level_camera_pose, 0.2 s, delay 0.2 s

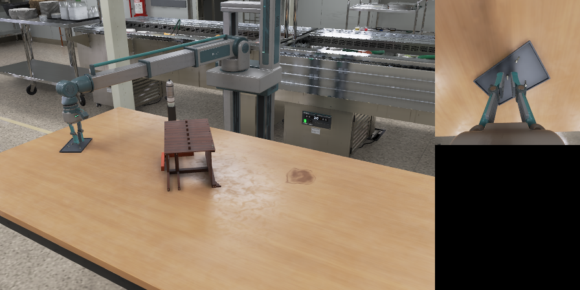R -632 731 1766, 8 100 -5, -60 1 -80, 13. Base. Camera 763, -1 40 92, 100 3 0
R342683692508600495440501420013 B500500500

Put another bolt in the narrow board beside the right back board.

R343686691507600495438501422013
